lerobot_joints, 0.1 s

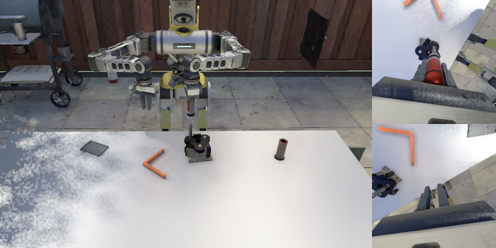R joints 86 43 -77 103 -90 101 79, 442 -180 970, 0 -1 -100, -35 -94 0, 18. L joints 96 9 -82 66 -88 100 -25, 515 22 1009, -1 0 -100, -99 -13 1, 33. Torso joints 383. Base. Camera 1594 -27 1685, -82 2 -58, 2 100 1
{"right_j1.pos": 86.2, "right_j2.pos": 43.4, "right_j3.pos": -77.1, "right_j4.pos": 102.9, "right_j5.pos": -90.3, "right_j6.pos": 100.7, "right_j7.pos": 79.4, "right_grip.pos": 16, "left_j1.pos": 95.5, "left_j2.pos": 9.0, "left_j3.pos": -82.4, "left_j4.pos": 65.7, "left_j5.pos": -88.3, "left_j6.pos": 99.9, "left_j7.pos": -25.2, "left_grip.pos": 30, "t1.pos": 382.8, "forward.pos": 0.0, "left.pos": 0.0, "turn_left.pos": 0.0}

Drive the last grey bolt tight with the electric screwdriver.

{"right_j1.pos": 86.1, "right_j2.pos": 43.4, "right_j3.pos": -77.1, "right_j4.pos": 103.0, "right_j5.pos": -90.3, "right_j6.pos": 100.7, "right_j7.pos": 79.4, "right_grip.pos": 16, "left_j1.pos": 95.7, "left_j2.pos": 8.9, "left_j3.pos": -82.3, "left_j4.pos": 65.7, "left_j5.pos": -88.2, "left_j6.pos": 100.1, "left_j7.pos": -25.1, "left_grip.pos": 22, "t1.pos": 383.2, "forward.pos": 0.0, "left.pos": -0.1, "turn_left.pos": 0.0}
